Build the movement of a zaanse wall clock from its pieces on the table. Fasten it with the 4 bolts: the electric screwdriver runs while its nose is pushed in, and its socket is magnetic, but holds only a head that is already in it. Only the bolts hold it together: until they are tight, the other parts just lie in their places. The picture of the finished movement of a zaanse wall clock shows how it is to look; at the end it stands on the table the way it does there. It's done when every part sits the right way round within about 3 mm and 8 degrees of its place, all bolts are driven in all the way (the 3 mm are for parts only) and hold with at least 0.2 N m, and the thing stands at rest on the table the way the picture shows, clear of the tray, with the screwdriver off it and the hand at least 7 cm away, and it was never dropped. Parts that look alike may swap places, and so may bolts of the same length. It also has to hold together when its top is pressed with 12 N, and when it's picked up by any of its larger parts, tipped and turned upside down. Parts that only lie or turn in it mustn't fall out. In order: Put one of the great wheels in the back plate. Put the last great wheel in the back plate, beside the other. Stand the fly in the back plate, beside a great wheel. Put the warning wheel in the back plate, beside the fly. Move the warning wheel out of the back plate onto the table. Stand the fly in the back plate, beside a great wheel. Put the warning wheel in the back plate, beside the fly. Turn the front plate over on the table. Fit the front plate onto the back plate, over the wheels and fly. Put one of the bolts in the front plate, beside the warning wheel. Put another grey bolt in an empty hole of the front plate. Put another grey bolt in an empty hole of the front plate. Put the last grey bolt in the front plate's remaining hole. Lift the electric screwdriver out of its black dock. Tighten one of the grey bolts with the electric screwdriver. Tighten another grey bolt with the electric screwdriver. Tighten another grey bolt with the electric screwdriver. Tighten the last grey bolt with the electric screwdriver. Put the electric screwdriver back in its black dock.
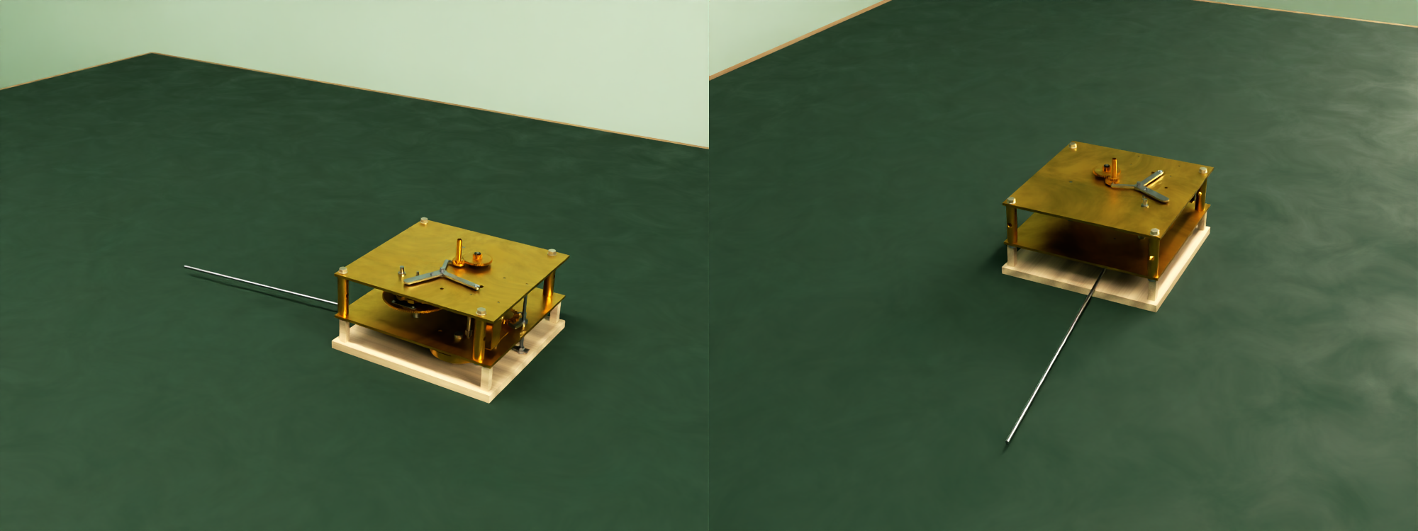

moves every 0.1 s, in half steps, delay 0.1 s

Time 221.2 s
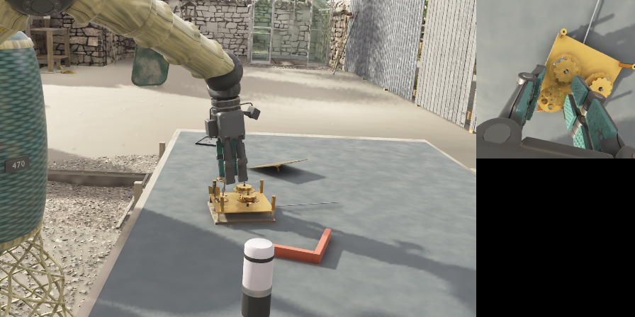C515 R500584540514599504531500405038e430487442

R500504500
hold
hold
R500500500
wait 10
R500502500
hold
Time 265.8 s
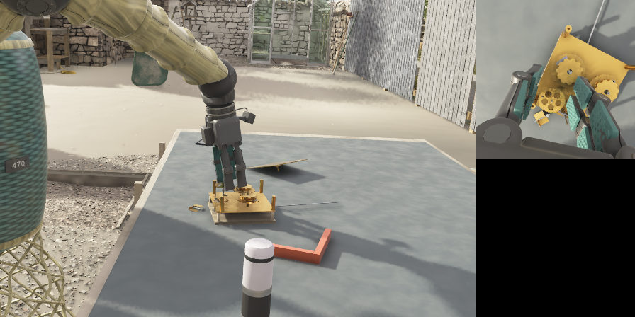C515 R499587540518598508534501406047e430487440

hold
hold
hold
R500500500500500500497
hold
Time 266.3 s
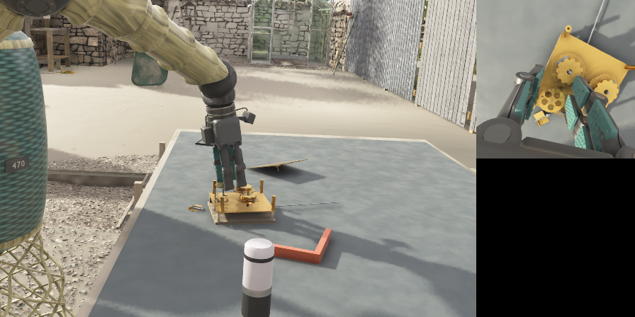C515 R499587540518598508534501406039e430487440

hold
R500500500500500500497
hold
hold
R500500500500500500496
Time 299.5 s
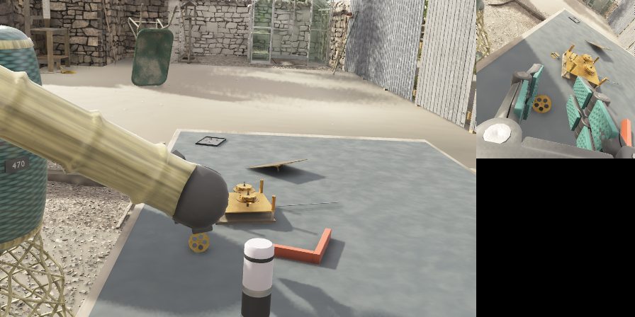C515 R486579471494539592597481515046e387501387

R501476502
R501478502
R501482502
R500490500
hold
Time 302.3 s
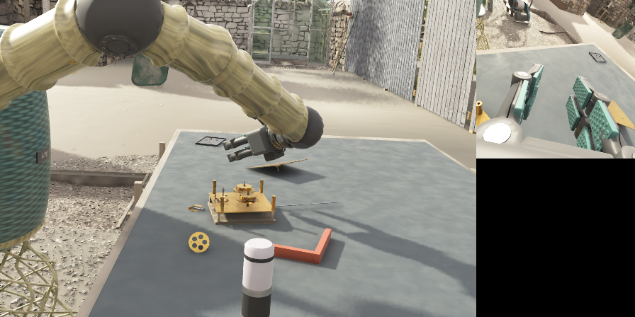C515 R504574564444539574573481565046e464499442

R504498445500510500500 B500500522
R505498435500512500500
R505498435500510500500
R503500450500508500500
R500502472e486506469
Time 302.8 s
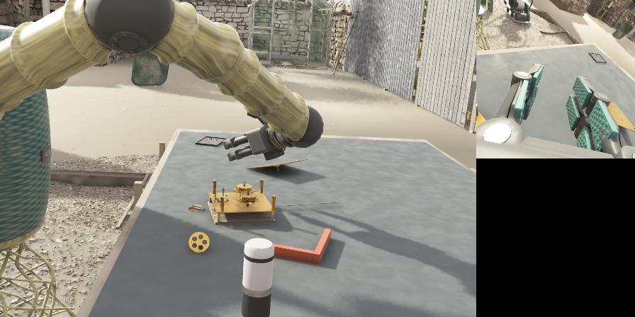C515 R505573558447539575575481563046e462497435

R499500488500502500500
hold
hold
hold
hold
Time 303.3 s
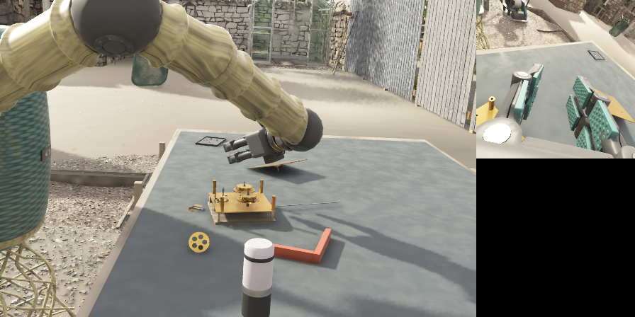C515 R505574554449539577577481561046e460498431

hold
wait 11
R494500496496500494500
R485502493489498489505
R475502488481496479500
R469504480472496472500
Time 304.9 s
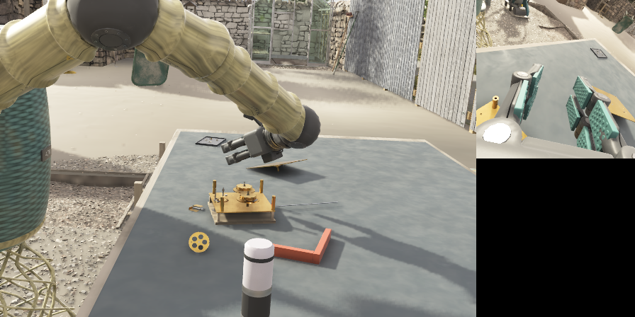C515 R503574553450543575576480562051e459495431

R458504475463494464500
R450504473457490461500
R448504474455488459500
R448506472455488459503
R450504469453486461500e415378600
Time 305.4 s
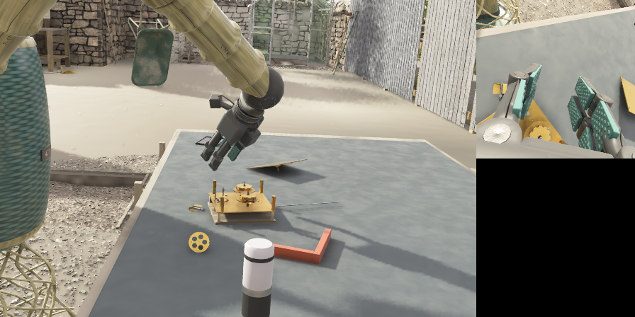C515 R491576547466579551564479574051e443467441

R452504471451486463504
R454508473454488467500
R458512475458488471500
R468520478466490478500
R479528485477494486500
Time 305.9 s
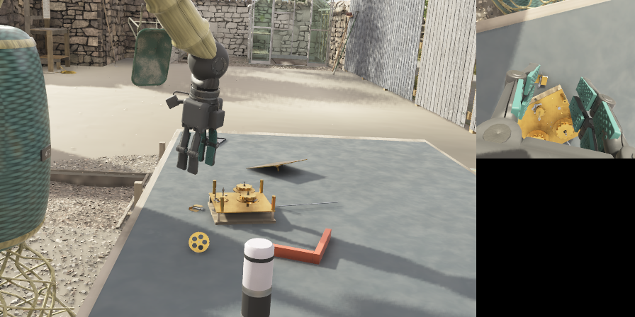C515 R479578538493599511550494587055e419438472

R489534493487496491504
R496532498
R498524500498500500497e517508513
R498518500
hold
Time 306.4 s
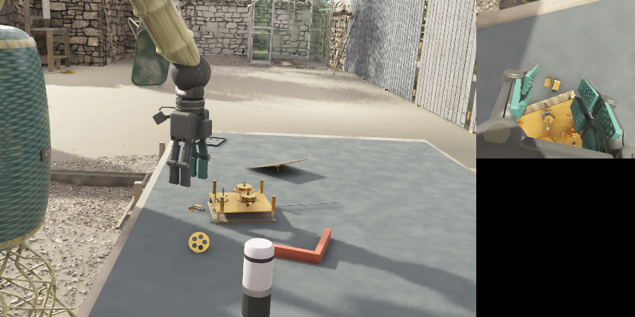C515 R476586536500600500547500588059e417435487

hold
hold
hold
hold
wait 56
R500504500500500500496
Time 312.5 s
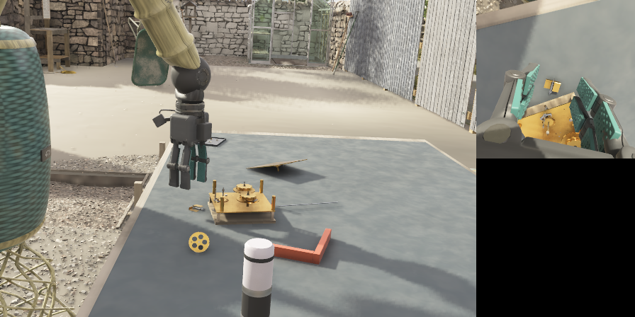C515 R475587536500600500547500588056e418435488

R500510500500498500500
R500516500500498500491
R500524500
R500532500500500500497
R500536500
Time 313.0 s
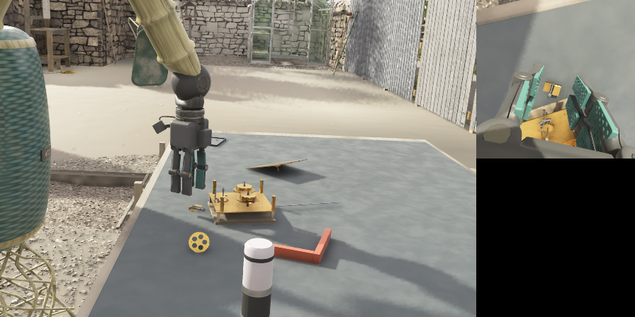C515 R476591536500600500546500589040e421437489

R500534500500498500500
R498526500
R498520500
R500514500
R500508502
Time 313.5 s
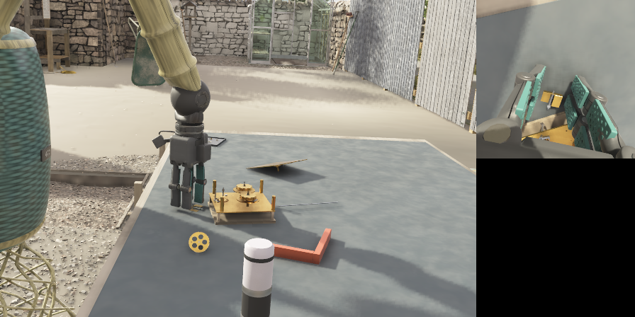C515 R475599536499600500545500589040e426440494

hold
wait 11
R500500500
R500502498
hold
R500502500
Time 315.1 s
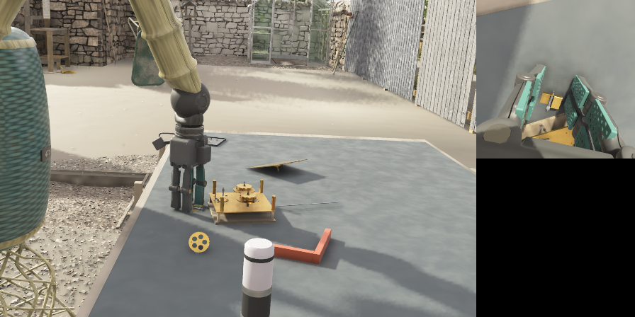C515 R475600536500600500545500589040e427440495

R500504502
hold
R500502500
R500502498
hold
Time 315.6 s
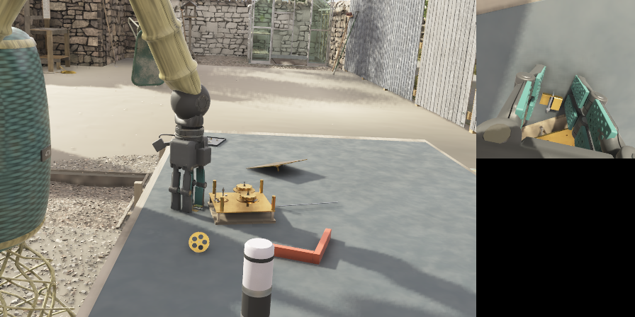C515 R475601536500600500545500589040e428441495

R500500500
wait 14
R500502500
hold
hold
hold
hold
hold
hold
hold
hold
hold
hold
hold
R500502500500500500490
R500502500500500500490
R500502500500500500485
hold
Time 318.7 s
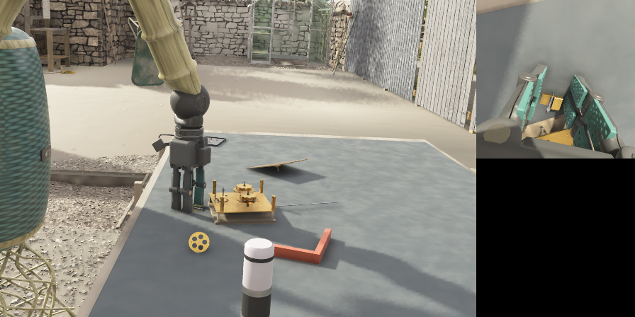C515 R475601536500600500545500589029e427441495

hold
R500502500500500500495
hold
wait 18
R498500500
R498498500
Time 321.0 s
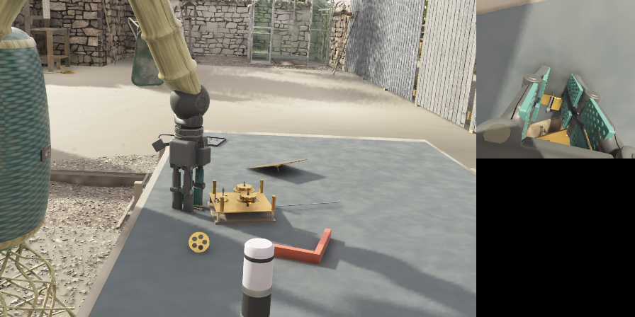C515 R475601536500600500545500589028e427441495

R496492502500498500500
R494488506500492500500
R493490511500484500500
R493492517500474500500
R494494523500466500500
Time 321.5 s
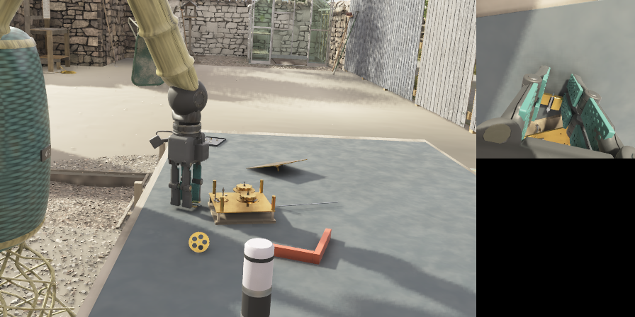C515 R474599538500600500537500593028e426440494

R496498526500460500500
R496500528500456500500
R496500528500456500500e523514480
R494500528500456500500
R494500528502456500500
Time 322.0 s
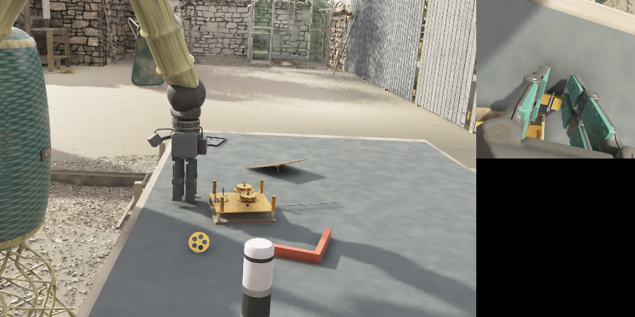C515 R473598545500600500498500600028e430442491

R494502528502458502500
R496502526500460500500
R498502522500466500500
R497504518500474500500
R499506510500484500500
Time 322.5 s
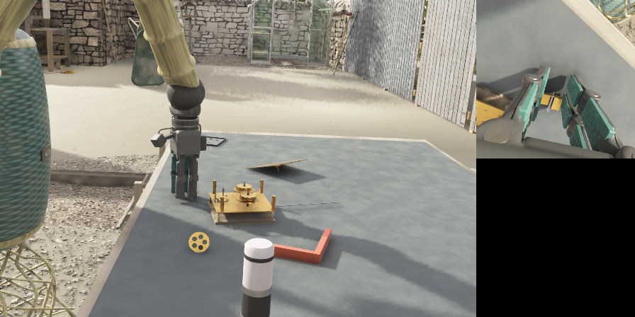C515 R471599553500600500460500591028e436446488

R500504504
R500502502
hold
hold
R500500500500498500500
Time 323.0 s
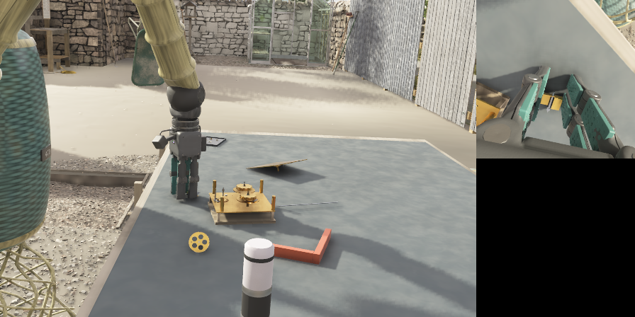C515 R471600553500600500457500590028e437447488

hold
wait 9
R500500502
hold
R500502502
hold
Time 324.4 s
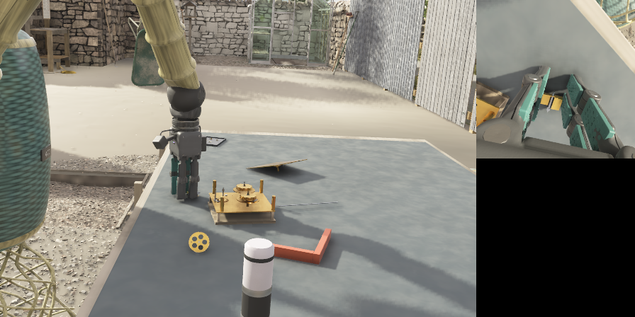C515 R472600553500600500457500590028e437447488

R500502500
R500502500
R500504500
R500504500
hold
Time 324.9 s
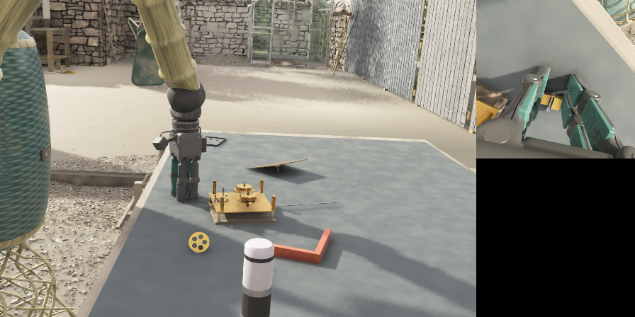C515 R472601553500600500457500590028e437447489

R498502500
R500500500
hold
hold
hold
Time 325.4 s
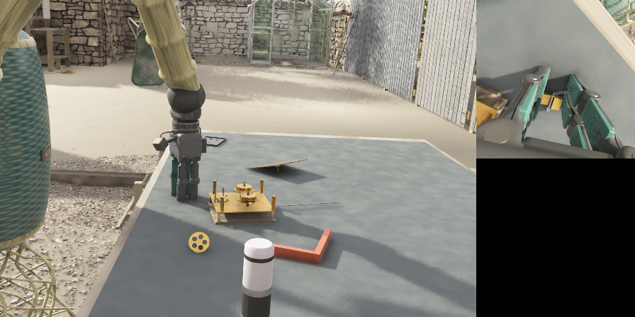C515 R472601553500600500457500590028e437447489

hold
hold
hold
hold
hold
hold
hold
hold
hold
hold
hold
R498502500
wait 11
R500502500500500500515
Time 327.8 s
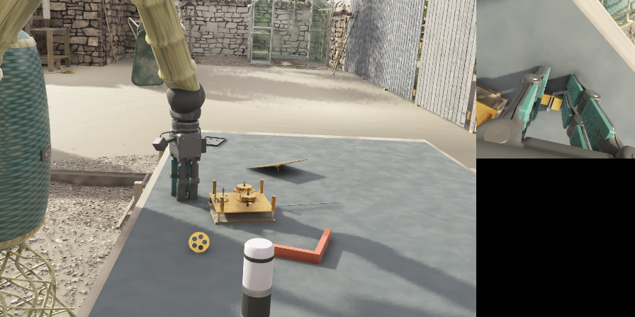C515 R472601553500600500457500590028e437447489

hold
hold
R500498502500500500495
R500492502500500500497
R500478500
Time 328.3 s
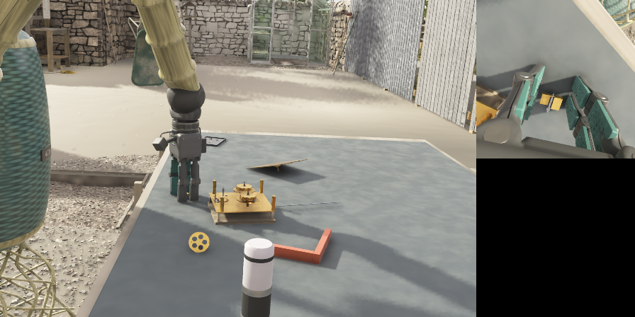C515 R472601554500600500456500590037e437447489

R500468500
R500468500
R498476500
hold
R500496500
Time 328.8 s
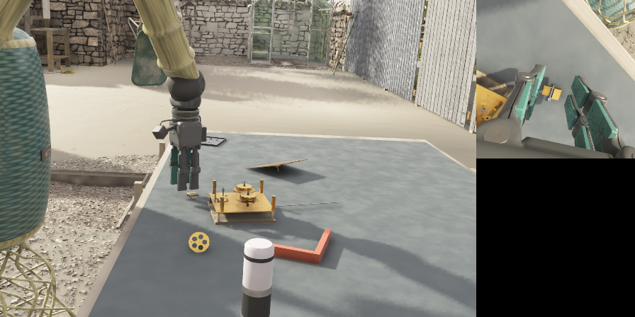C515 R471594553500600500457500590040e433445485

hold
hold
hold
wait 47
R500500504 B500500504
R499500512500498500500 B500500514
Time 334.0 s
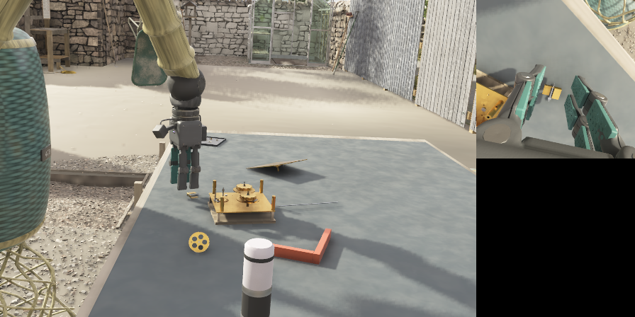C515 R472593554500600500456500590040e433445485

R498500526500496500500 B500500525
R498500536500492500500 B500500536
R495500542500490500500 B500500546
R492500542500492500500e512510524 B500500555
R490500538500492500500 B500500562
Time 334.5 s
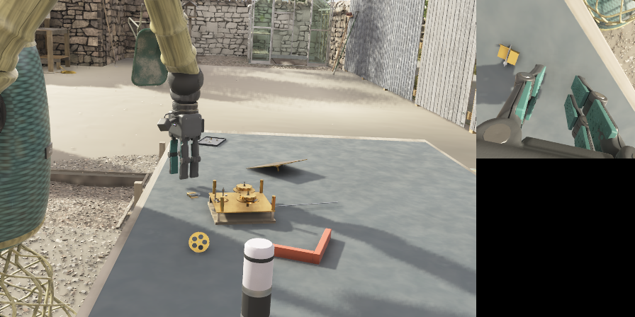C515 R468593579500600500440500580040e441446500

R491500533500492500500 B500500568
R490500527500494500500 B500500573
R490500522500494500500 B500500576
R490500514 B500500577
R493500508 B500500576
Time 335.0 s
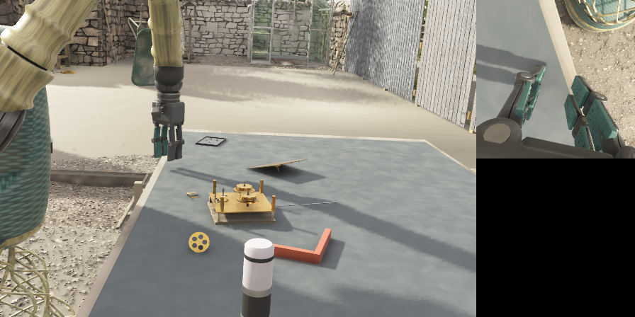C515 R451594619500600500417500556040e450447534

R497500503 B500500574
R502500496 B500500570
R507500490500502500500 B500500564
R513500487500504500500 B500500557
R518500483500506500500 B500500549
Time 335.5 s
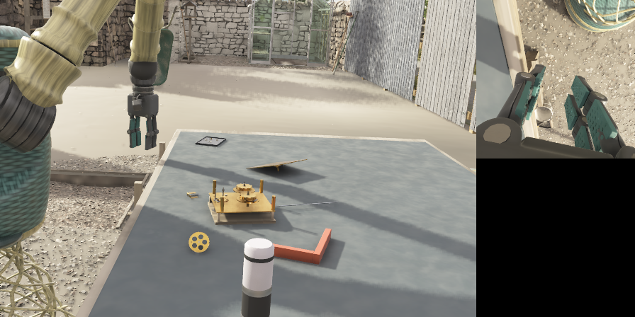C515 R429594645500600499405500533040e449447565

R522498479502506501500 B500500539
R527498475502508501500 B500500528
R532498474500508500500e513494475 B500500517
R533500473500508500500
R531500474500510500500
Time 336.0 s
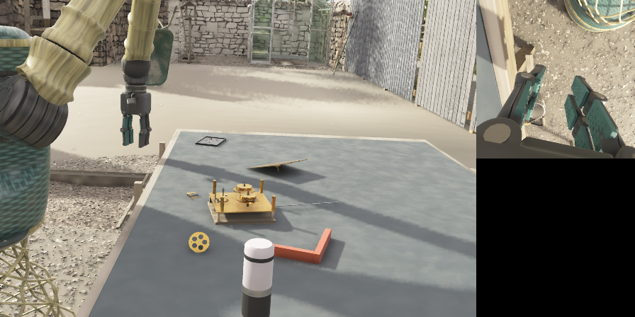C515 R425594649500600500404500528040e449446574

R524500479e507496480
R512500486498504499500
R505500494
hold
hold
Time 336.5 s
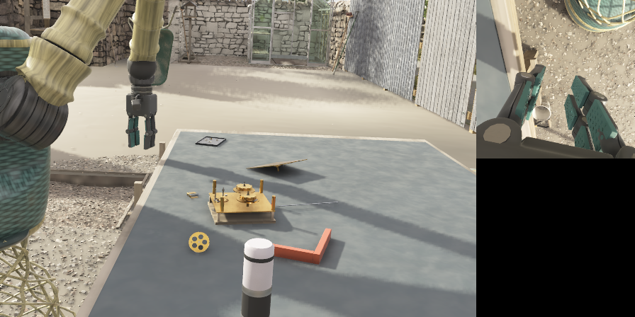C515 R429594645500600500406500533040e451445569

R500500500
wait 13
R505498494497502503500
R512496484496504507500
R525494466494508513500
R535490451490514518504
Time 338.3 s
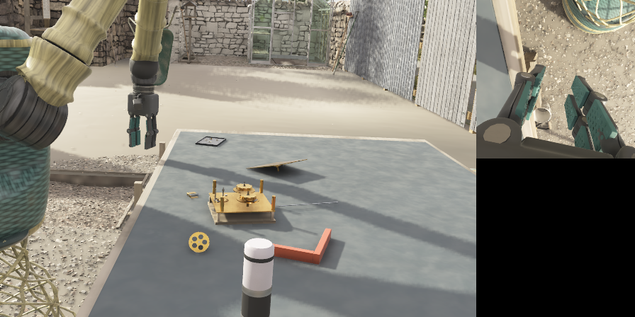C515 R431593643497600498406498535040e454446567

R545486439487518524500
R553484430485520527497e600544404
R556484424481520528500
R557486422479520527500
R554486423478518526500e561544415
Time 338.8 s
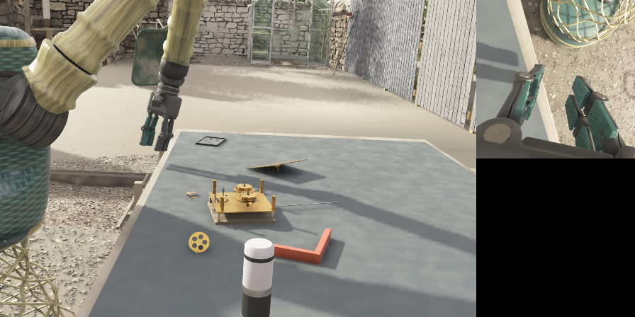C515 R443589625474596488415483551042e477455544

R553484424476518527500
R556484424475518526500
R557482425473518525505e535536435
R554482425473516525500
R556484424471514525503
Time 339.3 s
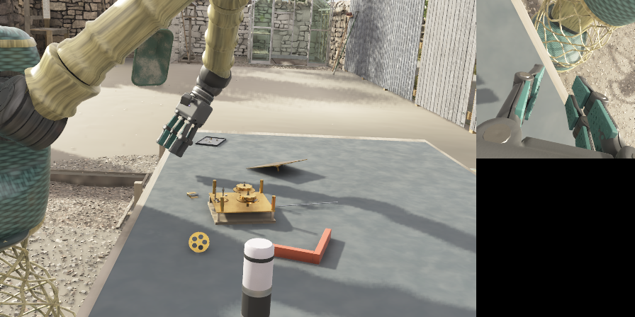C515 R459585604448582476432477569043e491466521

R557484425469514523500e520528459
R556482427469514523500
R556482424469512523500
R556482424469510523500e511522472
R554482425467510522500
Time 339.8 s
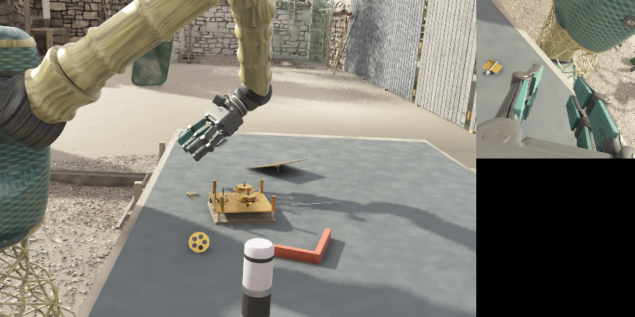C515 R474581583427560466447483583046e496474508

R554484425469508521504
R548492436471506518500e514518493
R539504449476504516500
R527518466482502511500
R516528482489500506500
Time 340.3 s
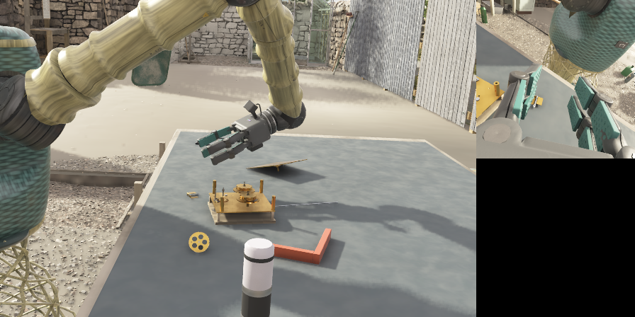C515 R488579564415534461457497590050e501481504

R507536492
R501542498e517524514
R500544500498498499503
R500540500
R499530502500500500496
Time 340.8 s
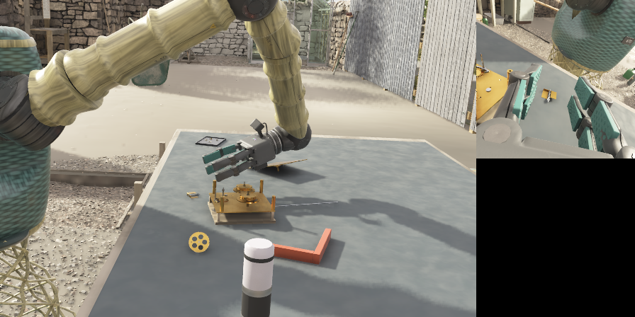C515 R490589562414531459457500590052e504486508

R499520502
R500510500
hold
hold
hold
hold
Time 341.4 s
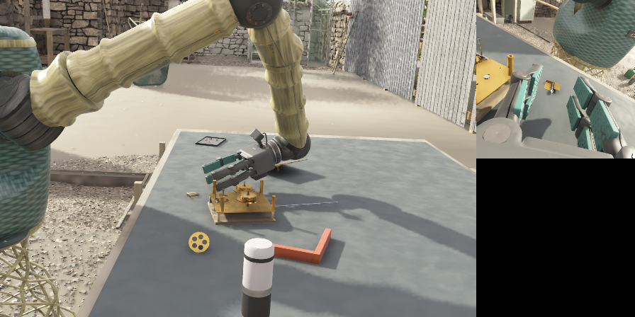C515 R490594562414531459457500590048e506488510

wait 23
R497500500501500498497
hold
R496500499498500499488
R491502498
R488504495500500500489
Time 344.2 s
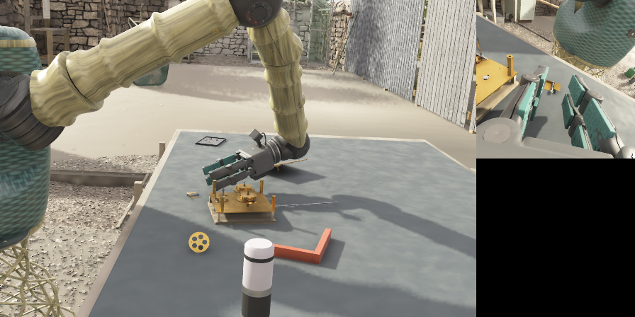C515 R489594562414531459457500590034e506488510

R487506494e502506486
R484508494500502500493
R482508493
R481506491
R482506493500500500497
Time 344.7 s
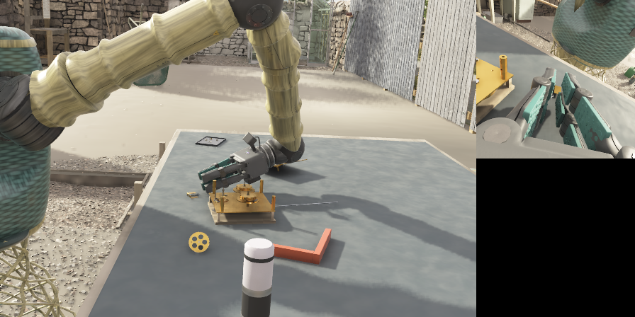C515 R485596560414531460457500591013e506489507

R484504494
R487502497
R491500498
R496500499
hold
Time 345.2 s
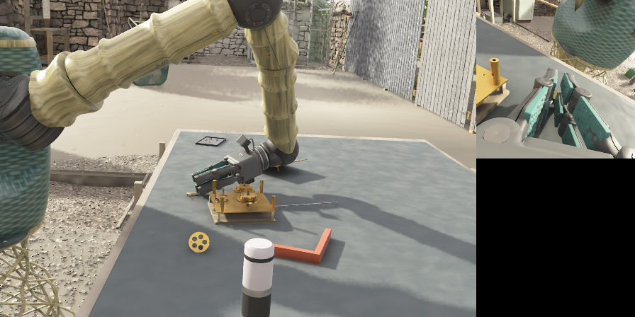C515 R482597558414531459457500590009e506489506

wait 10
R499500502
R499502502
hold
R500502500
R500502500
hold
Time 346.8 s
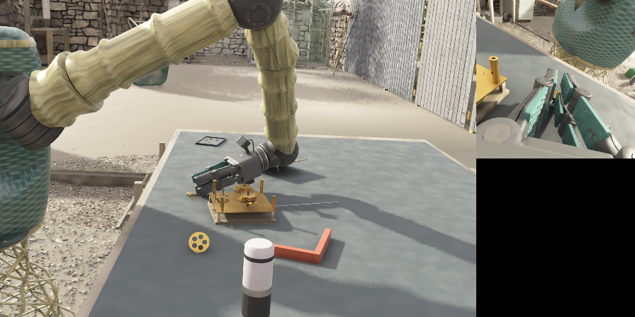C515 R482598558414531460457500591009e506489507

R499502502
R497502500
R497502500
R500502500
R500500500
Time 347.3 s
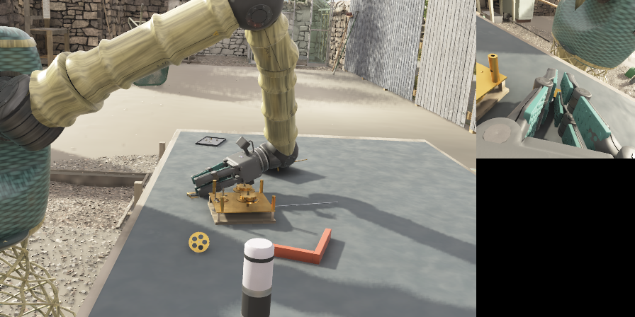C515 R482598558414531460457500591009e506489507

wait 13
R497498500
R497498500501498498500
R497498500
hold
hold
